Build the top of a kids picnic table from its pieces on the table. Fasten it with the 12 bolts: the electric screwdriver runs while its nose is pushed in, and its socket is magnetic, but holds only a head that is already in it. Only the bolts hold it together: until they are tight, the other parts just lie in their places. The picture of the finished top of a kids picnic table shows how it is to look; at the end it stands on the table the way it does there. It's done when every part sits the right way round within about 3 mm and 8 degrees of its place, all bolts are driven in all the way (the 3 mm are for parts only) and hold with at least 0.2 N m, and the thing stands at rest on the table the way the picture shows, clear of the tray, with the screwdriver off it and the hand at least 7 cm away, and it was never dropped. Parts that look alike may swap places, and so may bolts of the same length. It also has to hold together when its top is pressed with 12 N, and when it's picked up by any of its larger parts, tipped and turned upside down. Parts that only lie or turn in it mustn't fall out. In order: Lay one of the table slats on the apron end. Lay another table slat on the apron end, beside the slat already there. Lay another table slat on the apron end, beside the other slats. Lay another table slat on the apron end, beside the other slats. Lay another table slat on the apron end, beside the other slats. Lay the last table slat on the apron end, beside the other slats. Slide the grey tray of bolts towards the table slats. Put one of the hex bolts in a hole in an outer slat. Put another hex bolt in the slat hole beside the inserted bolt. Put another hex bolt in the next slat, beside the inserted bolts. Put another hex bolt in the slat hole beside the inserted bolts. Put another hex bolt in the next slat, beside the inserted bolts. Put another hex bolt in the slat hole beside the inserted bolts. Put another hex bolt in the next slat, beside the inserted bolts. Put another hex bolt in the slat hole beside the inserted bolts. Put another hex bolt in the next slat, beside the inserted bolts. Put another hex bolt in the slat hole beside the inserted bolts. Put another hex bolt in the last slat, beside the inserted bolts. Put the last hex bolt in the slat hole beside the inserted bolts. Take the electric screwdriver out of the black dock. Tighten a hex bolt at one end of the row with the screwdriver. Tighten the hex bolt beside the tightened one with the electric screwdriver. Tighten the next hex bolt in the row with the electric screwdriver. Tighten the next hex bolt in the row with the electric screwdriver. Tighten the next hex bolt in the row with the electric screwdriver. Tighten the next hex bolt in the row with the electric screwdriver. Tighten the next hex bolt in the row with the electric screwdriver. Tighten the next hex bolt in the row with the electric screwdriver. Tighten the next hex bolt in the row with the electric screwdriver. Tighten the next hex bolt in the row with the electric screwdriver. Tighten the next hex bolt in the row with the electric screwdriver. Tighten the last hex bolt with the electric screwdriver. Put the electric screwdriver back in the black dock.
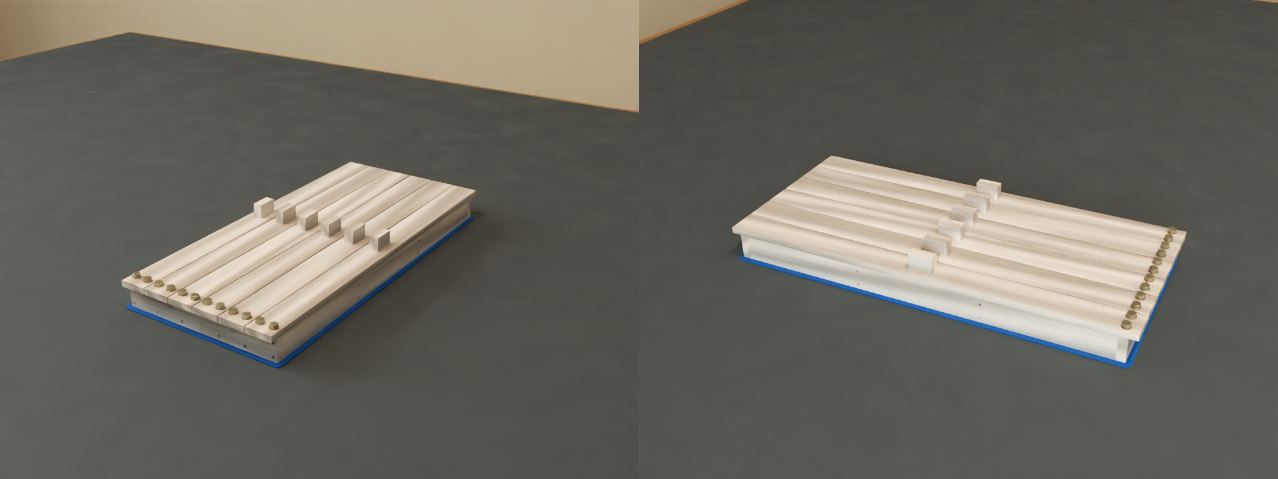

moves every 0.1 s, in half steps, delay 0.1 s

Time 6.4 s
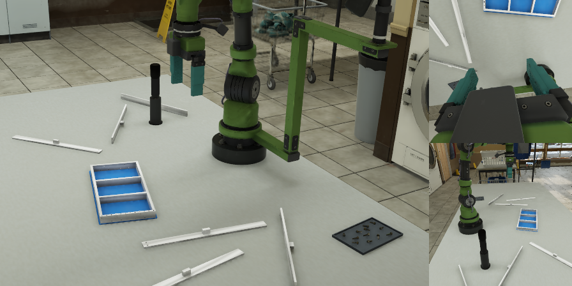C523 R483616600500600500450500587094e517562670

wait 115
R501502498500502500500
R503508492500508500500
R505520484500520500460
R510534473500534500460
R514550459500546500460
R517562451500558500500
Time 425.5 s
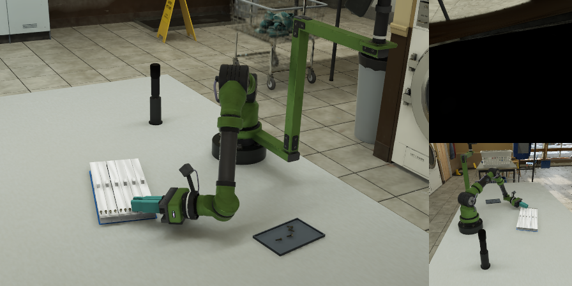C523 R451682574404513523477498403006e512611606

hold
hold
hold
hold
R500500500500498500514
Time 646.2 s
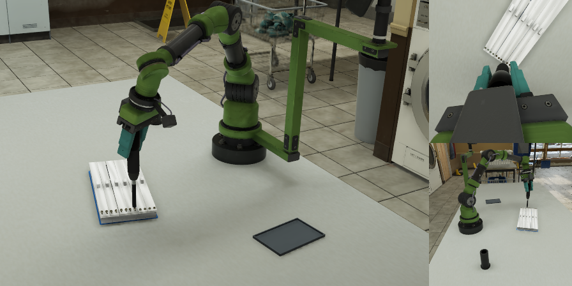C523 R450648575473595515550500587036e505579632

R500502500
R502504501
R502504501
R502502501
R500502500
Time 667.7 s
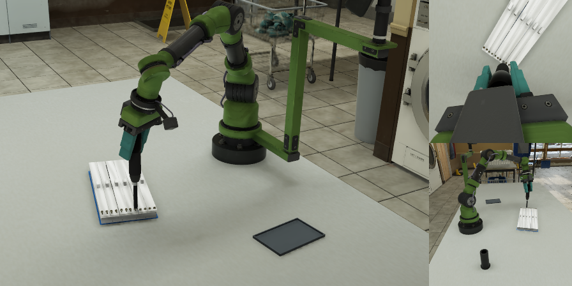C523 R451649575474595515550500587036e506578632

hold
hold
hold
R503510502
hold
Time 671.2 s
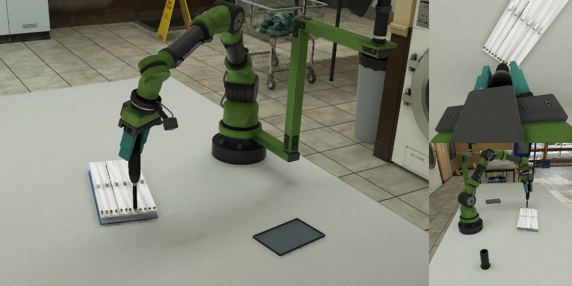C523 R450650575473595514550501587036e506578632

hold
hold
hold
hold
hold
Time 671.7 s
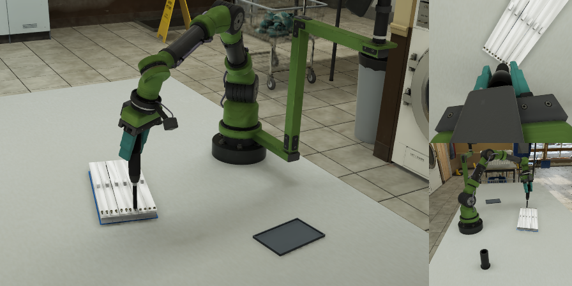C523 R450650575473595514550501587036e506578632

hold
R505512503
R507510504
hold
R503512507
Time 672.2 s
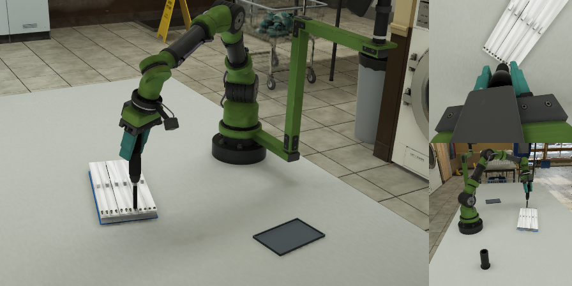C523 R451650575472595514550502587036e506578632

R501512506
R500510504
R500510504
R498512503
R499512502
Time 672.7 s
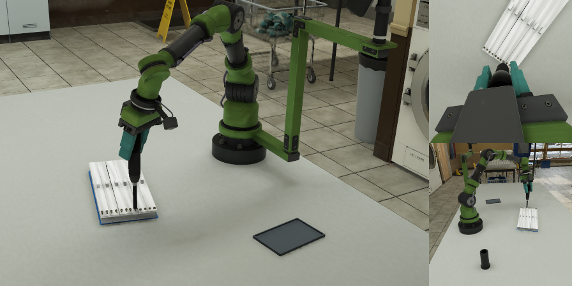C523 R450650576473595514550502587036e506578632

R500510500
R501510498
hold
R503510499
R504510500
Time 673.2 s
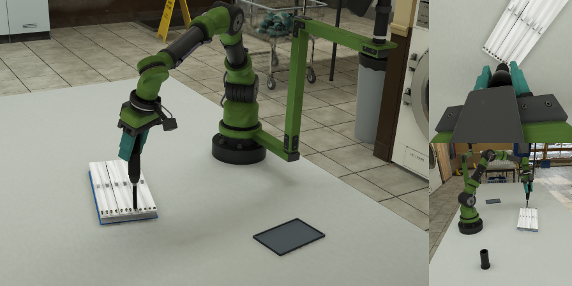C523 R450650575474595515550500587036e506579631

R506510502
R508510503
R507510504
hold
R502510504
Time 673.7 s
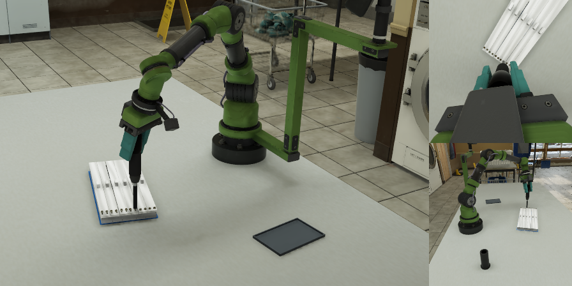C523 R451650575472595514550501587036e507578632

R501510503
hold
hold
hold
hold
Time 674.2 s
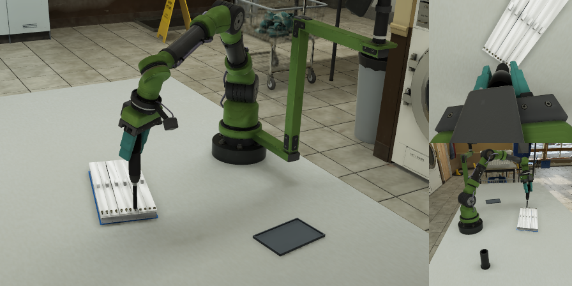C523 R450650575473595514550501587036e506578632

hold
hold
hold
hold
hold
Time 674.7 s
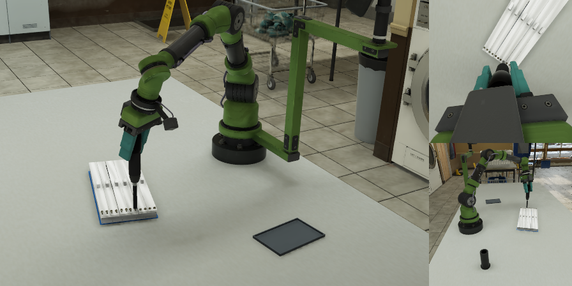C523 R451650575473595514550501587036e506578632

hold
hold
hold
hold
hold
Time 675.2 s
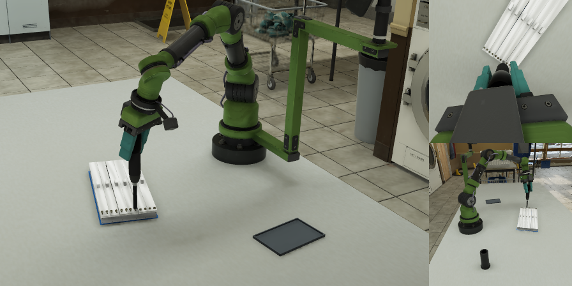C523 R451650575473595514550501587036e506578632

hold
hold
hold
hold
hold
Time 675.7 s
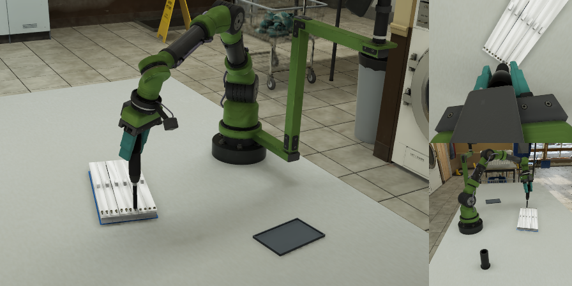C523 R451650575473595514550501587036e506578632

R501508503
R501504503
R501498503
R501494503
R498494503
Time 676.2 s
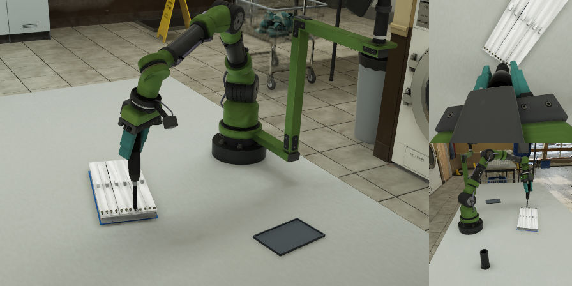C523 R451649575474595515550500587036e506578632

R492494505
R489494502
R492496502
R494498501
hold
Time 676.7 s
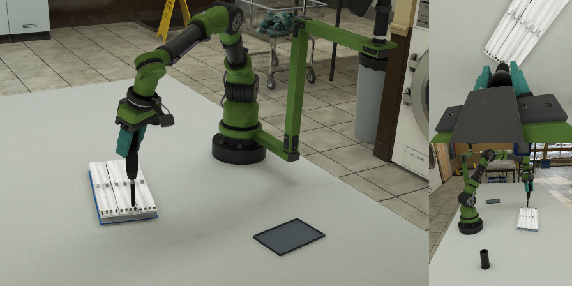C523 R449648576474595515550500587036e505579632

hold
hold
hold
hold
hold
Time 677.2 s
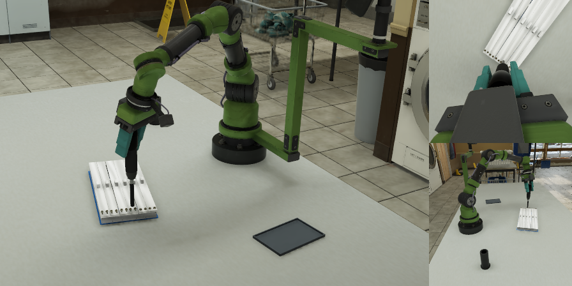C523 R448648576474595515550500587036e505579632

hold
hold
hold
hold
hold
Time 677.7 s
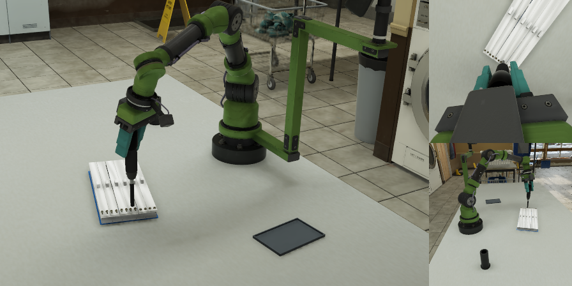C523 R448648576474595515550500587036e505579632

hold
hold
hold
R503498499
R505496496
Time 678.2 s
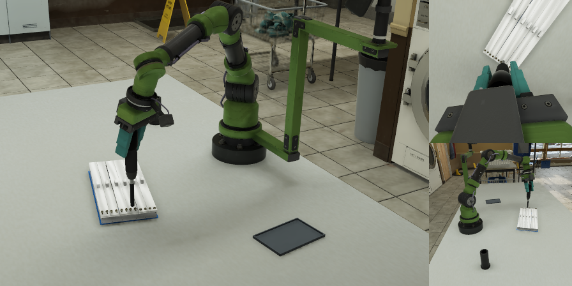C523 R449648576474595515550500587036e505579632

R506496494
R507498493
R507498493
hold
hold
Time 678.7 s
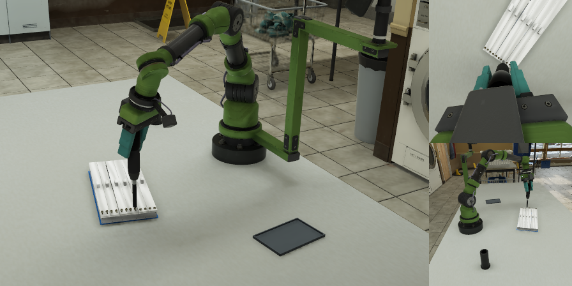C523 R450648575474595515550500587036e506579631

hold
hold
hold
hold
hold
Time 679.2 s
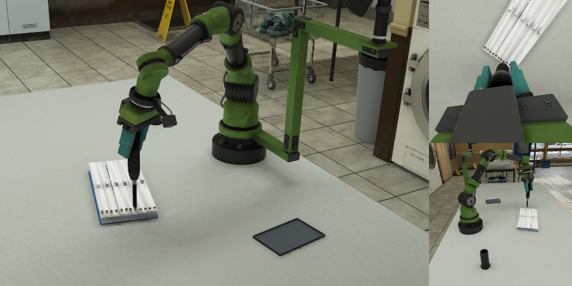C523 R450648575474595515550500587036e506579631

hold
hold
hold
hold
hold
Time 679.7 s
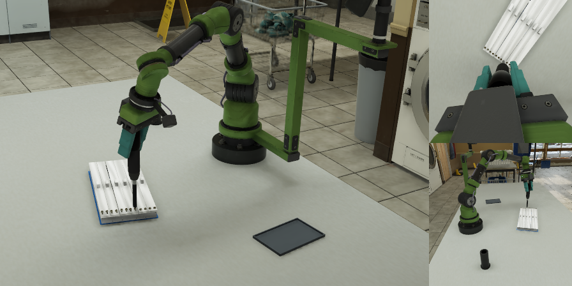C523 R450648575474595515550500587036e506579631

hold
hold
R500500500
R500502500
R500504500
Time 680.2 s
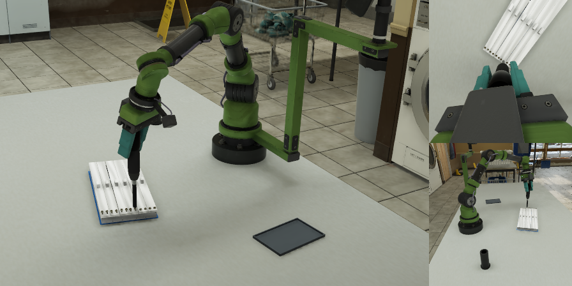C523 R450648575474595515550500587036e506579631

R502504501
R502502501
R502502501
R500502500
hold
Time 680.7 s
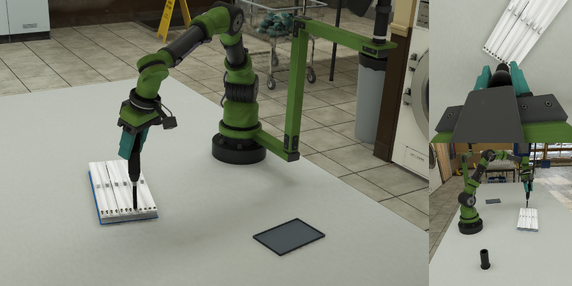C523 R450649575474595515550500587036e506579631

hold
hold
hold
hold
hold
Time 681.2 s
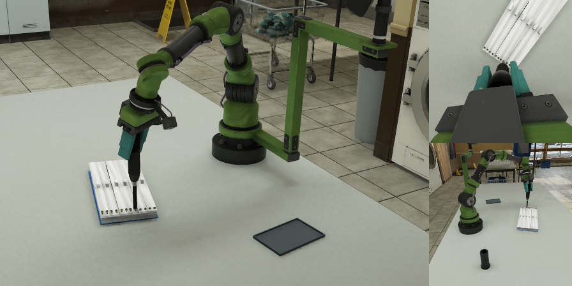C523 R450649575474595515550500587036e506579631

hold
R500500500
R502498501
hold
R502498504
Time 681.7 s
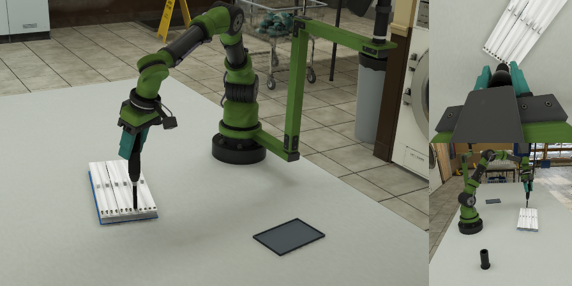C523 R450649575474595515550500587036e506579631

R502498504
R503500502
R502500501
hold
hold
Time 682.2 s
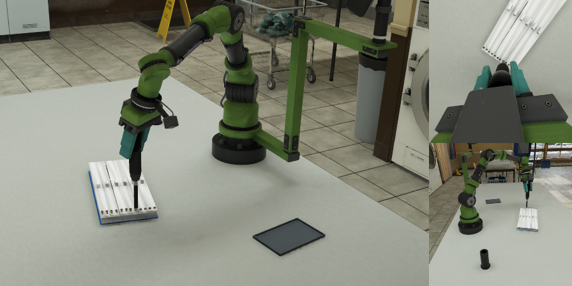C523 R451649575474595515550500587036e506578632

R498500499
R500504500
R502506501
R502508501
R502510501
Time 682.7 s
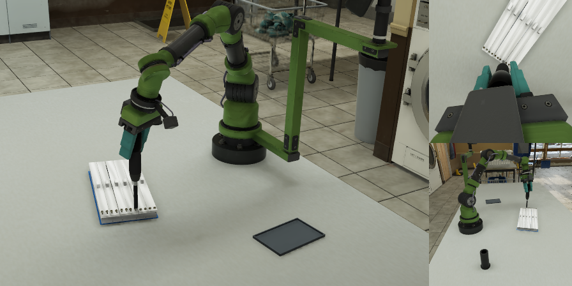C523 R451649575474595515550500587036e506578632

R502510501
R502510501
hold
hold
hold
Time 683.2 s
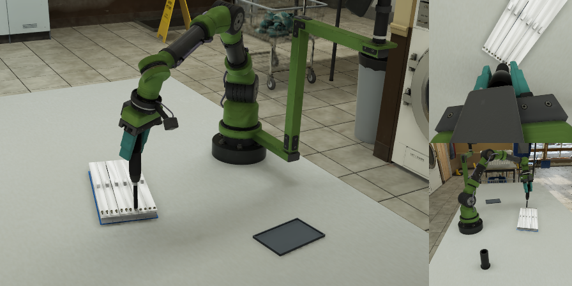C523 R451649575473595515550500587036e506578632

hold
hold
hold
hold
hold
